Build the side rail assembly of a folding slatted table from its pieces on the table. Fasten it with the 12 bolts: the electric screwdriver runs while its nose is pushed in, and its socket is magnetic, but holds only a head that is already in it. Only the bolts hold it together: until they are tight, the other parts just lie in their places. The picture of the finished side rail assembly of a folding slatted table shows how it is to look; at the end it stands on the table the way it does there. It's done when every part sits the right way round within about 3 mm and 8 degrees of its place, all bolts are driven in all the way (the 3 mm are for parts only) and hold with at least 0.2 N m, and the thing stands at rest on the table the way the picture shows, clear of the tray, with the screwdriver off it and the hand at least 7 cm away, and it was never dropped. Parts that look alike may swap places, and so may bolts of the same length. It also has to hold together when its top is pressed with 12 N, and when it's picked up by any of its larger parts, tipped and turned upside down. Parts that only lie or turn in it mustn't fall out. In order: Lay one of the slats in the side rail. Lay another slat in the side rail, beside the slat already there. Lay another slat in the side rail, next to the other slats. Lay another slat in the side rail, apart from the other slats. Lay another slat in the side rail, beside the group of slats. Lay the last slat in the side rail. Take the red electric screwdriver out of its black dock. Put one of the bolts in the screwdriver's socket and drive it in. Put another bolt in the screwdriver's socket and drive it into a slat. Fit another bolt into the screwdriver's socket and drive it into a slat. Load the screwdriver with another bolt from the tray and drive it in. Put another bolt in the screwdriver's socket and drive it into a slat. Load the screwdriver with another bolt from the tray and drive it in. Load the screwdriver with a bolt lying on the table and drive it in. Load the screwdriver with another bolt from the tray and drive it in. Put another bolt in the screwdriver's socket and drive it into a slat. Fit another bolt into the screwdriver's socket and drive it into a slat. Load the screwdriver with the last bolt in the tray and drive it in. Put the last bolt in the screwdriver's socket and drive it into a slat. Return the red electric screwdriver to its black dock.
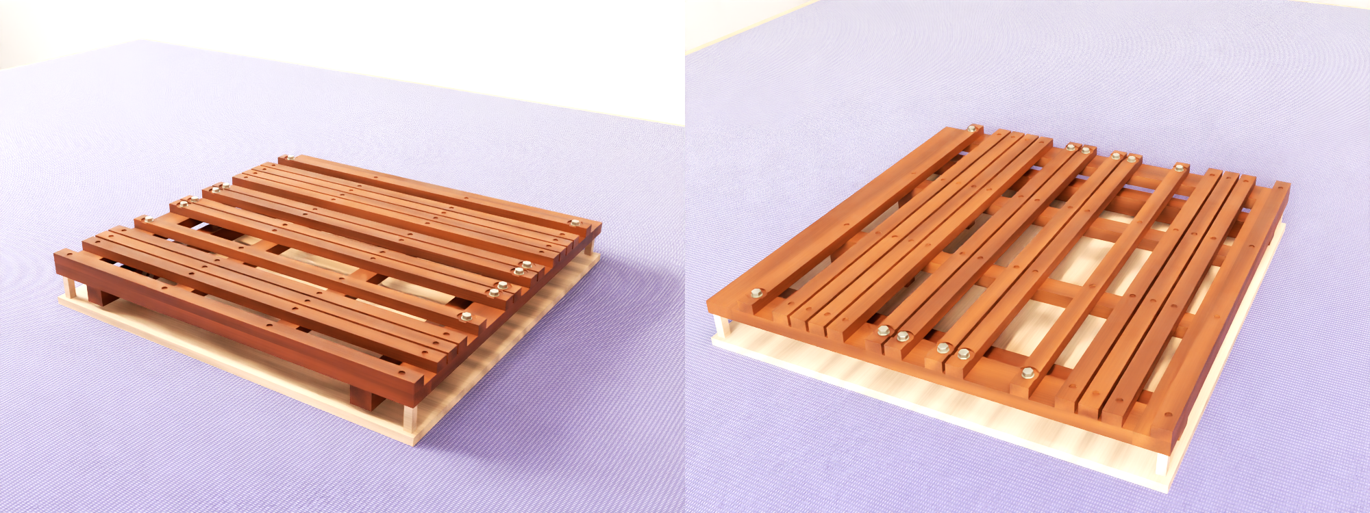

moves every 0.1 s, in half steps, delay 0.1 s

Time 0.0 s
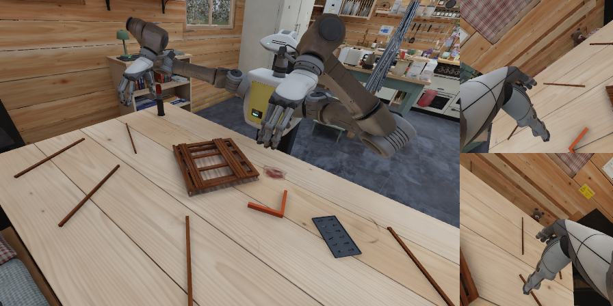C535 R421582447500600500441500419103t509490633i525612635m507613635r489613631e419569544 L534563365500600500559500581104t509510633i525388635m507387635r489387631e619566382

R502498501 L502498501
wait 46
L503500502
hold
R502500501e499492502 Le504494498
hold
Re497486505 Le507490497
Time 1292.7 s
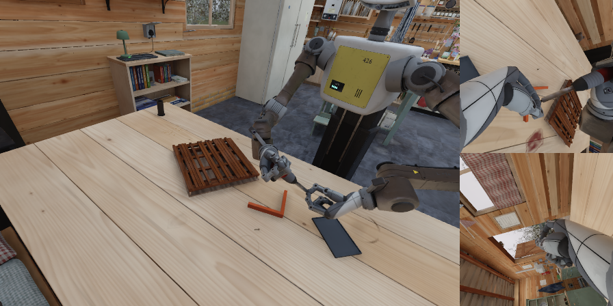C535 R545574356544430444456537418000t525584619i526583597m506537564r488533560e563601489 L575620372435513575545428552000t519455622i520444623m507452568r489453560e706572356

L499498502512512503500t500492496
L499498502513514501500t500492496e480520502
L500498504513514501500t500492496
L498496503514514504500t500492496
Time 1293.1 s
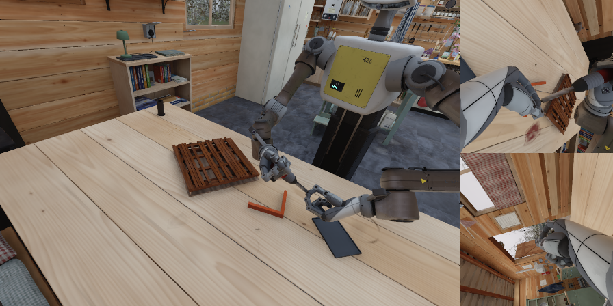C535 R545574356544430444456537418000t525584619i526583597m506537563r488533560e563601489 L575620372442503582552424539000t519455622i520444623m507452568r489453560e701573355

L498498503514514504500t500492496
L498500503514512504500t500492497
R502496504 L499500502514512504500t500492497
L499500502512512503500t500492496
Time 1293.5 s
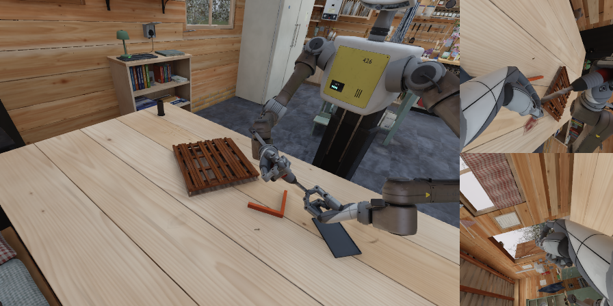C535 R545574356544430444456537418000t525584619i526583597m506537563r488533560e562601489 L575620372449493586556422528000t519455622i520444623m507452568r489453560e699579357

L499500502512514503500t500492496
L498500503514514504500t500492496
L498500503512512503500t500492496
L499498502508506502500t500492496
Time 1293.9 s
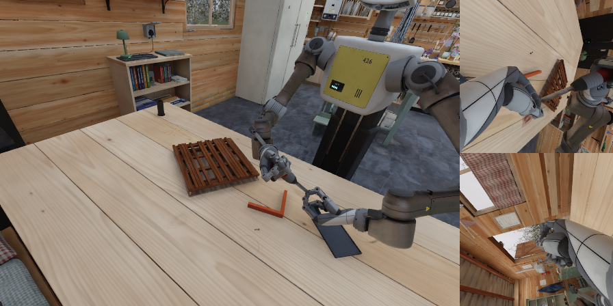C535 R545574356544430444456537418000t525584619i526583597m506537563r488533560e563601489 L575620373459482589561422513000t519455622i520444623m507452568r489453560e692586360

L501496503t500492496
Lt500492497
Lt500492497
Lt500492496
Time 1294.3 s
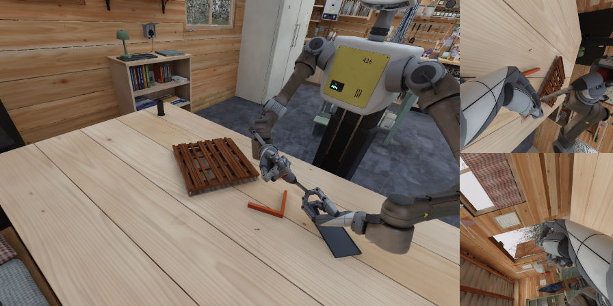C535 R545574356544430444456537418000t525584619i526583597m506537563r488533560e562601489 L575620373460480589562422509000t519455622i520444623m507452568r489453560e692586360

Lt500492496
Lt500493496i501507497
Lt500495497i501505498
L502498504t500496498i501504499
Lt499496498i500502499m500500501
L504498505t499496498m500500502r500501501
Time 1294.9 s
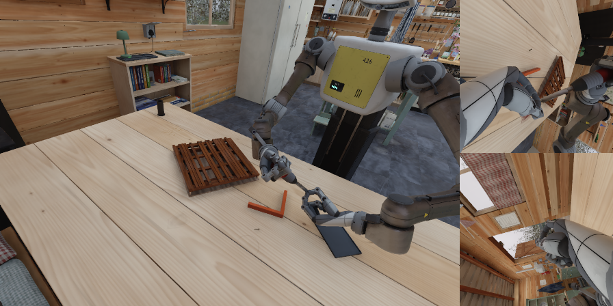C535 R545574356544430444456537418000t525584619i526583597m506537563r488533560e562601489 L575620373460480589561422510000t519455622i520444623m507452568r489453560e692586360

Rr500503496 L504500505t499497498r500501502
L507502504t499497499i500501500m500501503r500501503
L507504504t499498499
L509504505t499498499m500500503r500501502
